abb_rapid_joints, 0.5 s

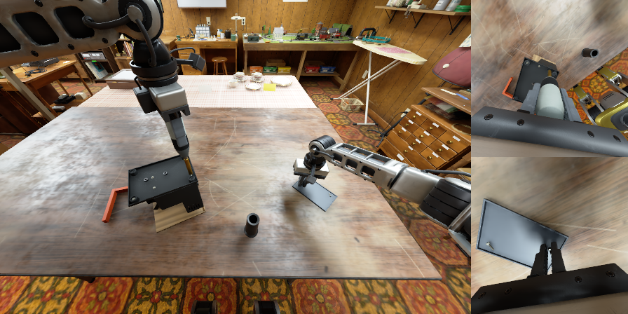R joints 54 40 -73 71 -113 75 -139, 498 -279 15, 0 0 -100, 19 98 0, 8. L joints 107 38 -90 107 -75 96 14, 406 132 340, 1 0 -100, -82 -57 -1, 37. Torso joints 449. Base. Head 0 46. Camera 121 0 564, 70 0 -72, 0 -100 0
T_ROB_R: MoveAbsJ [54.2,40.2,-73.0,70.7,-113.4,74.7,-139.3], vmax, fine, tool0;
T_ROB_R: g_MoveTo 8.5;
T_ROB_L: MoveAbsJ [106.8,38.2,-90.4,106.6,-74.9,95.6,14.2], vmax, fine, tool0;
T_ROB_L: g_MoveTo 36.9;
Set_torso [449.5];
Set_base [0.0,0.0,0.0];
Set_head [0.0,45.9];

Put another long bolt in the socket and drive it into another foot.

T_ROB_R: MoveAbsJ [54.1,40.1,-73.0,70.6,-113.4,74.5,-139.4], vmax, fine, tool0;
T_ROB_R: g_MoveTo 9.3;
T_ROB_L: MoveAbsJ [106.7,37.7,-90.5,105.7,-74.5,96.0,13.8], vmax, fine, tool0;
T_ROB_L: g_MoveTo 26.9;
Set_base [-0.1,0.0,0.0];
